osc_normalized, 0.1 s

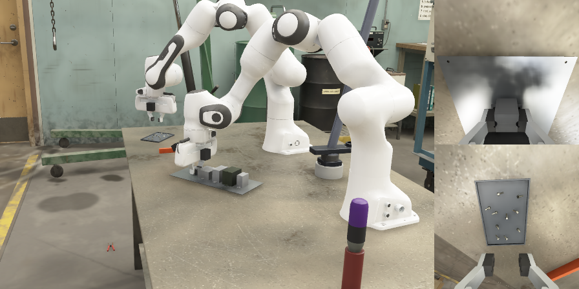R 560 -617 855, -1 0 -100, -77 63 1, 30. L 478 -84 786, 0 0 -100, -75 -66 0, 24. Camera 793 1524 1346, -23 -93 -27, -97 23 1

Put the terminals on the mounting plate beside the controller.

[0.000, 0.000, 0.000, 0.000, 0.000, 0.000, 0.24, 0.000, 0.000, 0.000, 0.000, 0.000, 0.000, 0.01]
